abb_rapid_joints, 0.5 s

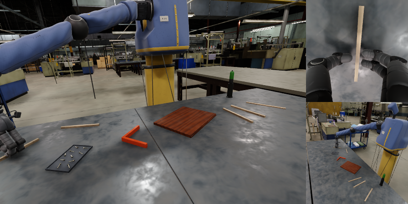R joints 63 53 -105 17 -61 28 10, 649 -990 13, -1 0 -100, 59 81 -1, 23, tips 0 -23 159, 15 22 160, -15 22 160. Torso joints 863. Base. Camera 1336 -558 374, -91 28 -31, 31 95 -6
MoveAbsJ [63.0,52.7,-105.0,16.5,-60.7,28.0,9.8], vmax, fine, tool0;
g_MoveTo 22.9;
Set_thumb [0.0,-23.3,158.8];
Set_index [15.2,22.1,160.2];
Set_middle [-15.2,22.1,160.2];
Set_torso [863.2];
Set_base [0.0,0.0,0.0];

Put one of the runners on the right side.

MoveAbsJ [63.7,57.9,-102.9,27.5,-59.1,22.5,13.8], vmax, fine, tool0;
g_MoveTo 23.3;
Set_thumb [0.0,-23.6,158.9];
Set_index [15.2,22.4,160.3];
Set_middle [-15.2,22.4,160.3];
Set_torso [864.8];
